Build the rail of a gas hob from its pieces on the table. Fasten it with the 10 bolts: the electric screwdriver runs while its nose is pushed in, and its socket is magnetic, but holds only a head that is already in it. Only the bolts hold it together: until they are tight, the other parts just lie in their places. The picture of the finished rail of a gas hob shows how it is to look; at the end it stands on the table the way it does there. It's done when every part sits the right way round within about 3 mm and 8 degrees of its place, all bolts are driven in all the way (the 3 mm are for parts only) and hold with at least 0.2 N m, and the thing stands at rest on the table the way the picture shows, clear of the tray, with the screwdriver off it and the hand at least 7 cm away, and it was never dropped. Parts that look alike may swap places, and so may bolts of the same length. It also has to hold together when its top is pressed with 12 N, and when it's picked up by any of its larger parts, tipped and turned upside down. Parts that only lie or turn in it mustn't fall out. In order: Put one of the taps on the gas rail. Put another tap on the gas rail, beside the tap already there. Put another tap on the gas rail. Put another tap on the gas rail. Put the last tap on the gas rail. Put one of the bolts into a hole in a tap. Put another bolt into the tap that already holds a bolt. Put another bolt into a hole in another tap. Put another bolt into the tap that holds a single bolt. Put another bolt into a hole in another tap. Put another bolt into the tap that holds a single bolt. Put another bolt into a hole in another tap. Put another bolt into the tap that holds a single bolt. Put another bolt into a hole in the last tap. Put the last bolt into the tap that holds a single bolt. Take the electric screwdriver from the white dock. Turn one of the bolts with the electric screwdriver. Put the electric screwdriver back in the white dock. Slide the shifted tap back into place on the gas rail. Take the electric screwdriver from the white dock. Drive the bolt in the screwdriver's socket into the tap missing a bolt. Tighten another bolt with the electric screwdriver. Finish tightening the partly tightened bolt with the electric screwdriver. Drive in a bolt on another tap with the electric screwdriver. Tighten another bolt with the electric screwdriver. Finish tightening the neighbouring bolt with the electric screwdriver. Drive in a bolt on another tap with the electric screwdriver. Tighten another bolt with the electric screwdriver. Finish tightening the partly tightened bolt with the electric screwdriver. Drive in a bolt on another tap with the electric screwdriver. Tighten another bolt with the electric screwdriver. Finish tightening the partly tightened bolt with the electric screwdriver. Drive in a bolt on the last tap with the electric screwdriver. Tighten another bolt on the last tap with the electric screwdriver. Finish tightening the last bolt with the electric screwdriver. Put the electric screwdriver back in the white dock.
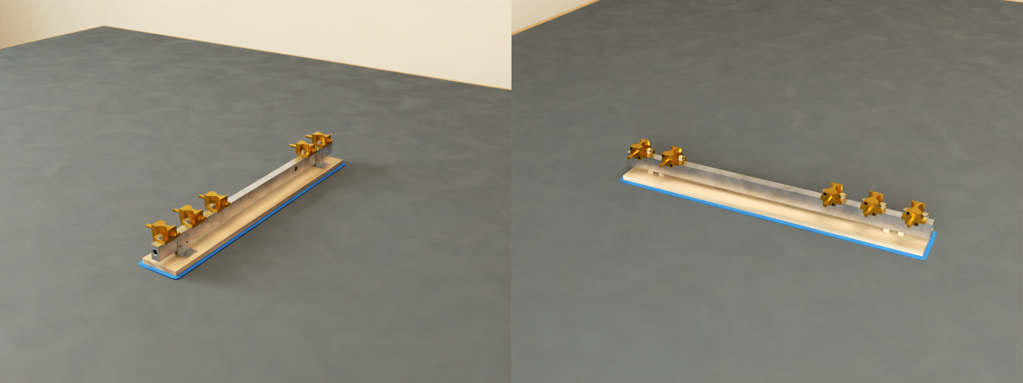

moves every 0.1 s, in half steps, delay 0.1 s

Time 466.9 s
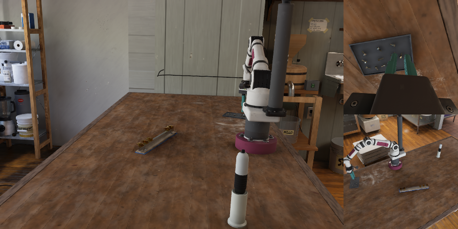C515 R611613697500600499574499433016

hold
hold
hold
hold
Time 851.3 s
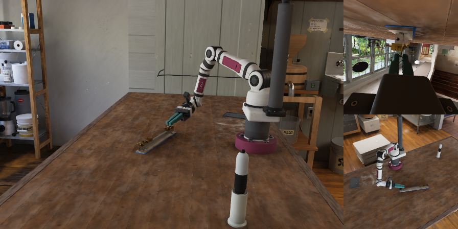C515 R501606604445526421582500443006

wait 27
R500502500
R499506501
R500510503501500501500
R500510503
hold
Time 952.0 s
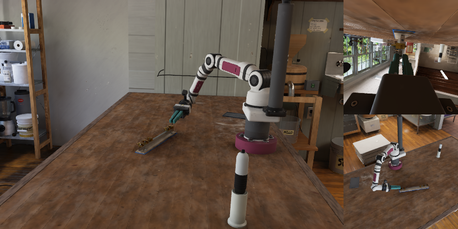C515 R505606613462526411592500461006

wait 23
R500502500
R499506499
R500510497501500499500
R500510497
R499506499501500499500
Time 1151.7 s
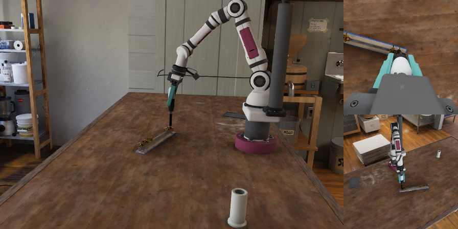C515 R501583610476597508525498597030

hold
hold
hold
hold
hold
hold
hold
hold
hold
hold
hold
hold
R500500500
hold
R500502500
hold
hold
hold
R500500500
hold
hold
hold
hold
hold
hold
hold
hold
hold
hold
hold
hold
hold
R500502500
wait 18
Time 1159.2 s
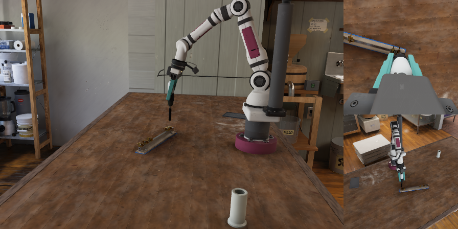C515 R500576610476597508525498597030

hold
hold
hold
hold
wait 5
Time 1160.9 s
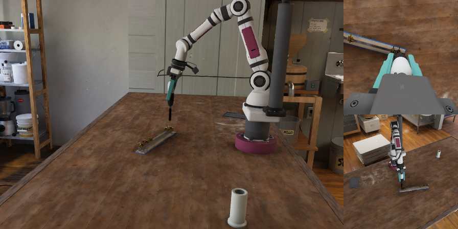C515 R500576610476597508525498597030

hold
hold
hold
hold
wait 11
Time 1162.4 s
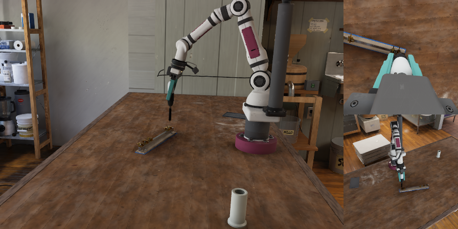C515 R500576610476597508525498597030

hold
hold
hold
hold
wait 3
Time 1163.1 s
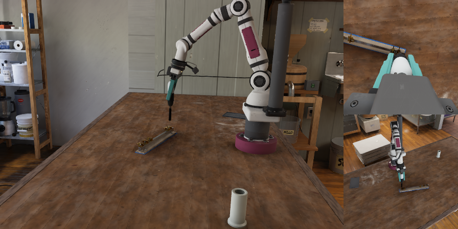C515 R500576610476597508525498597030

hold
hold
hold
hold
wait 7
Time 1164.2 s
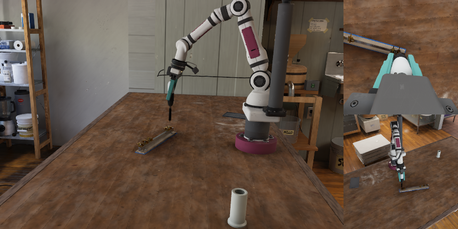C515 R500576610476597508525498597030

hold
hold
hold
hold
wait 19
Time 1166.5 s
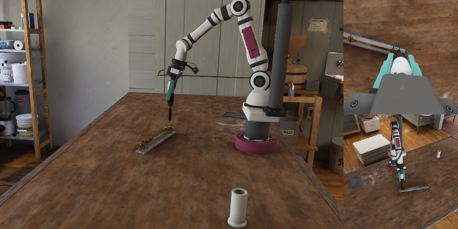C515 R500576610476597508525498597030

hold
hold
hold
hold
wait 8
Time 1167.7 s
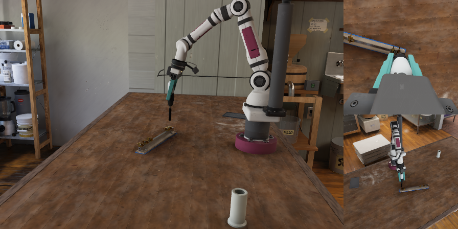C515 R500576610476597508525498597030

R500500500
R501510499
R503522497
R501526499
R503524500
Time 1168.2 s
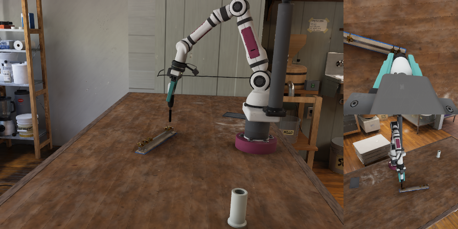C515 R500579610476597508525498597030

R503514500
hold
hold
hold
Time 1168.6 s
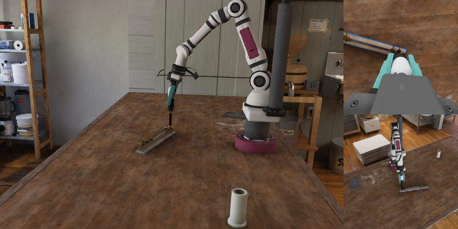C515 R501582610476597508525498597030

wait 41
R500500500
hold
hold
hold
hold
hold
hold
hold
hold
hold
hold
hold
hold
hold
hold
hold
hold
hold
hold
hold
hold
hold
hold
hold
hold
hold
hold
hold
hold
hold
hold
R500500500
hold
R500502500
hold
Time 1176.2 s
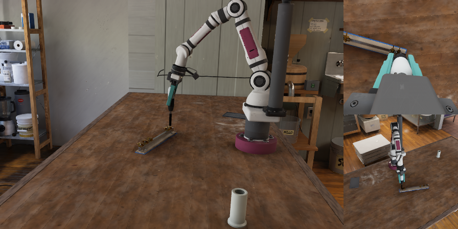C515 R501583610476597508525498597030

R500502500
hold
hold
R500502500
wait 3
R500504500
hold
hold
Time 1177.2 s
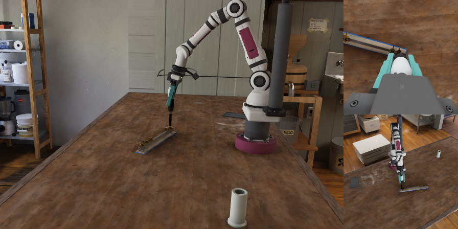C515 R501583610476597508525498597030

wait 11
R500502500
hold
hold
hold
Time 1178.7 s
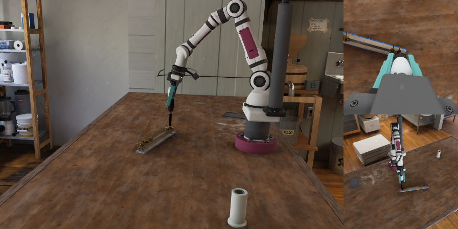C515 R501583610476597508525498597030

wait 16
R500500500
R500498500
hold
R499492501
R499482501
R497474500
R497470500
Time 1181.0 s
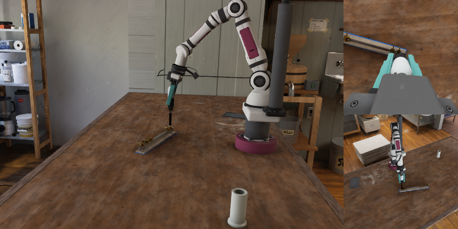C515 R500581610476597508525498597030

R497476500
R499486501
hold
hold
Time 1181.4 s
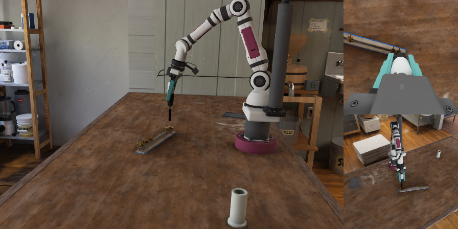C515 R500577610476597508525498597030

hold
hold
hold
hold
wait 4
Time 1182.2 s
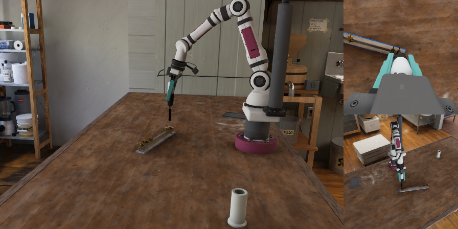C515 R500577610476597508525498597030

hold
hold
hold
hold
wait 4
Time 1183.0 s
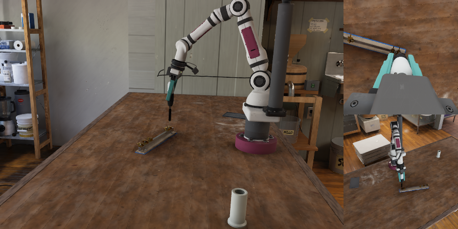C515 R500577610476597508525498597030

hold
hold
hold
hold
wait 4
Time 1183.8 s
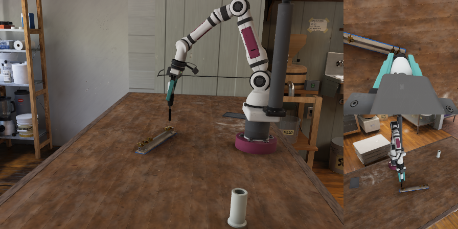C515 R500577610476597508525498597030

hold
hold
hold
hold
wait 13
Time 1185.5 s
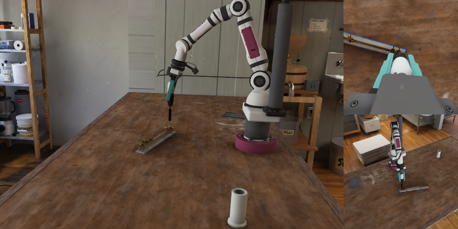C515 R500577610476597508525498597030

hold
hold
hold
hold
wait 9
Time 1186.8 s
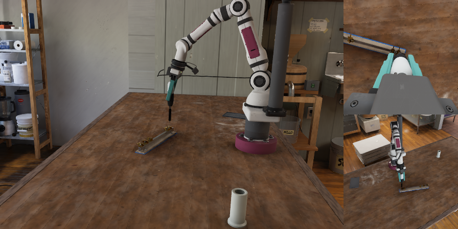C515 R500577610476597508525498597030

hold
hold
hold
hold
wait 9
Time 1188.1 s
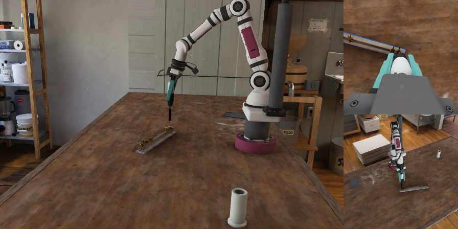C515 R500577610476597508525498597030

hold
hold
hold
hold
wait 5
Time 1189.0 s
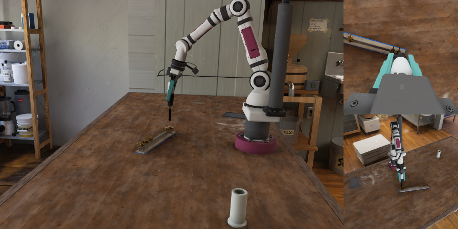C515 R500577610476597508525498597030

hold
hold
hold
hold
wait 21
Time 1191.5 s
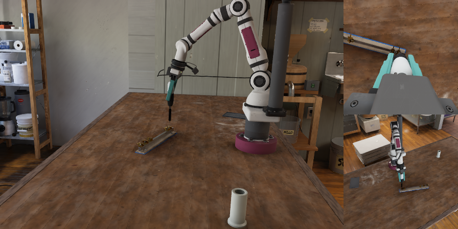C515 R500577610476597508525498597030

hold
hold
hold
hold
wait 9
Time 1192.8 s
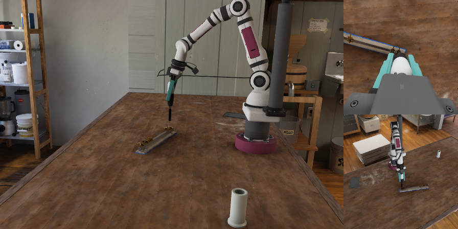C515 R500577610476597508525498597030

hold
hold
hold
hold
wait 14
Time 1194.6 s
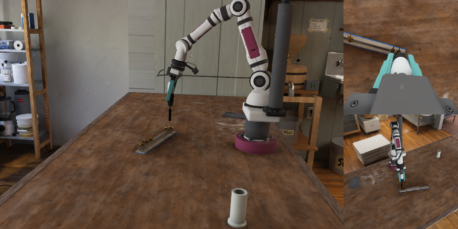C515 R500577610476597508525498597030

hold
hold
hold
hold
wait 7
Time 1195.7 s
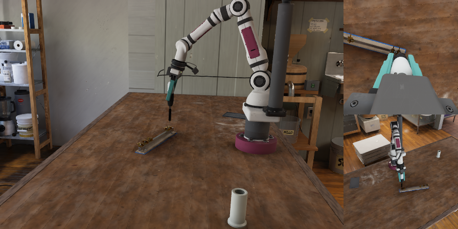C515 R500577610476597508525498597030

hold
hold
hold
hold
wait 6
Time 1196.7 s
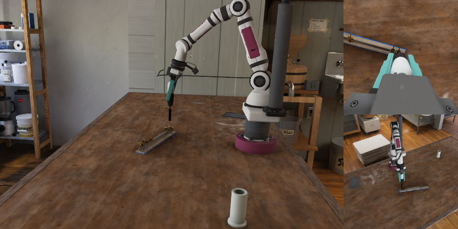C515 R500577610476597508525498597030

hold
hold
hold
hold
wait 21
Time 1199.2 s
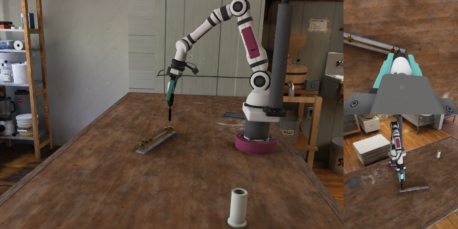C515 R500577610476597508525498597030

hold
hold
hold
hold
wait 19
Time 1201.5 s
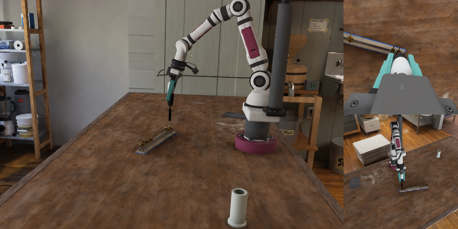C515 R500577610476597508525498597030

hold
hold
hold
hold
hold
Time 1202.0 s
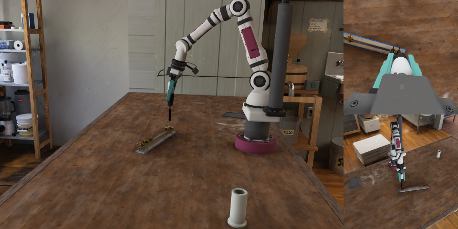C515 R500577610476597508525498597030

hold
hold
hold
hold
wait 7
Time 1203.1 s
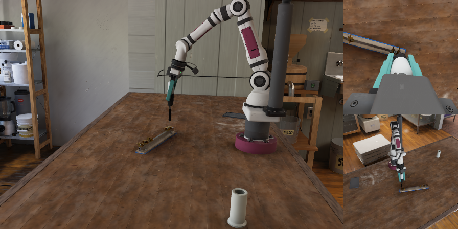C515 R500577610476597508525498597030

hold
hold
hold
hold
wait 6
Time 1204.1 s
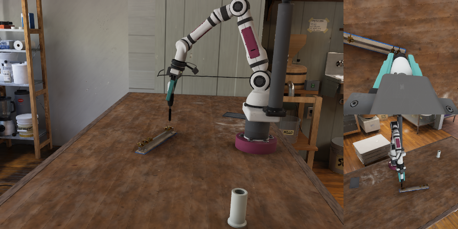C515 R500577610476597508525498597030

hold
hold
hold
hold
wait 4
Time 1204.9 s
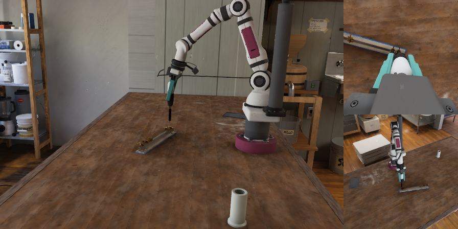C515 R500577610476597508525498597030

hold
hold
hold
hold
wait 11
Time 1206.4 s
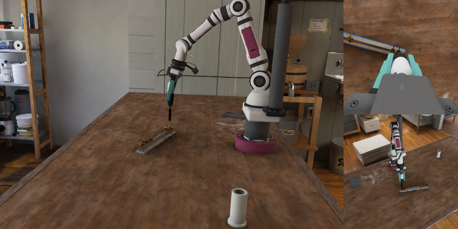C515 R500577610476597508525498597030

hold
hold
hold
hold
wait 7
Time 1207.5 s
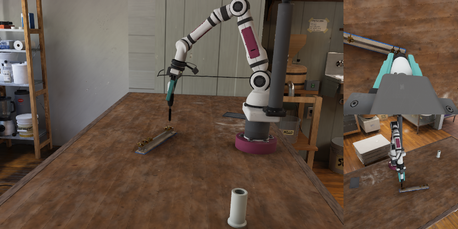C515 R500577610476597508525498597030

hold
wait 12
R501498499
R503488489
R505474474500498500500
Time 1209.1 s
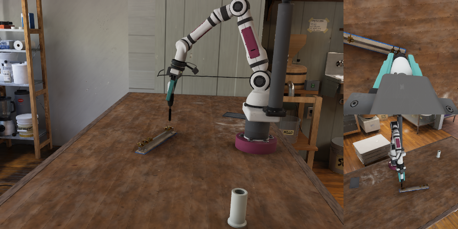C515 R500577610476597508525498597030

R514466446500490500500
R520466416499484501500
R524472398497478500500
R526478394499474499500
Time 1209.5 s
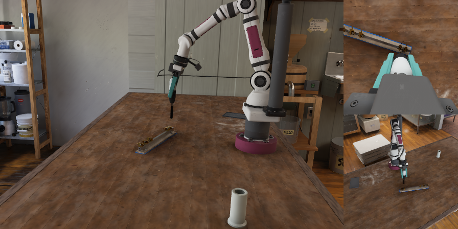C515 R502571600475596507519498598030

R527480392499472499500
R530482389496472499500
R530484389496472499500
R530486389496472499500
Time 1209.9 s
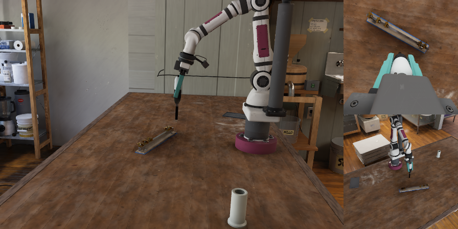C515 R508567577474597503500498600030

R528488385497470500500
R527490384499470499500
R527492384497470497500
R527494387496470499500
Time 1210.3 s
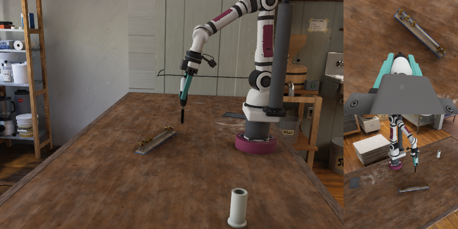C515 R513564554474597498480497598030

R528494388496470499500
R530494389496470499500
R530496389496470499500
R528496388496468499500
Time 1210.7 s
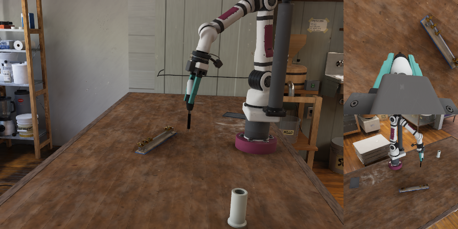C515 R519563531476597492461498592030

R530498387497468497500
R530498387499470499500
R530496387497470500500
R531494388496470499500
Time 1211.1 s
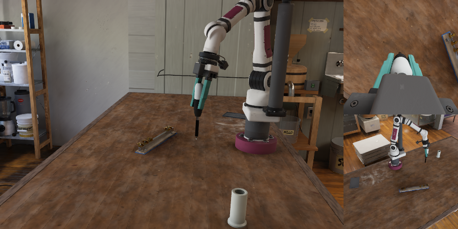C515 R525563508479597487442498581030

R531496388497470497500
R530498387499472499500
R531500388497472500500
R533502389497472500500
